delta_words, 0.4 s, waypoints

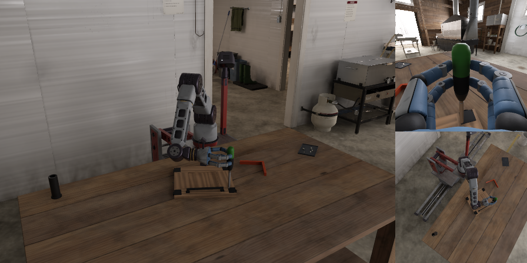R 142 703 1379, 98 2 -18, -17 -2 -98, 24, tips 19 -20 146, 18 21 146, -18 20 146, -18 -20 146. Base. Camera 881, 0 38 92, 100 0 0

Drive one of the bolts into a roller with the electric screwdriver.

R left 1 down 3 close 15t499530485i500457473m500460476r499541475 B500500500
